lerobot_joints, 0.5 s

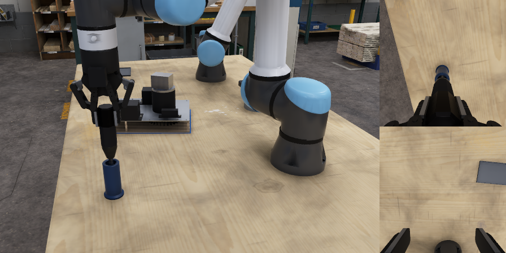R joints -18 -24 116 91 90 -18, 398 -390 302, -2 -1 -100, 0 -100 1, 85. L joints -19 4 107 109 90 -119, 568 452 208, 0 -1 -100, -98 18 0, 34. Camera 562 1199 510, -22 -88 -41, -97 24 0
{"right_j1.pos": -18.1, "right_j2.pos": -24.5, "right_j3.pos": 115.6, "right_j4.pos": 90.9, "right_j5.pos": 90.3, "right_j6.pos": -18.0, "right_grip.pos": 100, "left_j1.pos": -18.9, "left_j2.pos": 3.8, "left_j3.pos": 106.7, "left_j4.pos": 109.4, "left_j5.pos": 89.5, "left_j6.pos": -119.1, "left_grip.pos": 40}

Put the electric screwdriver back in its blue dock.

{"right_j1.pos": -18.1, "right_j2.pos": -24.4, "right_j3.pos": 115.6, "right_j4.pos": 90.9, "right_j5.pos": 90.3, "right_j6.pos": -17.9, "right_grip.pos": 100, "left_j1.pos": -18.9, "left_j2.pos": 4.9, "left_j3.pos": 109.2, "left_j4.pos": 113.1, "left_j5.pos": 89.5, "left_j6.pos": -119.1, "left_grip.pos": 28}
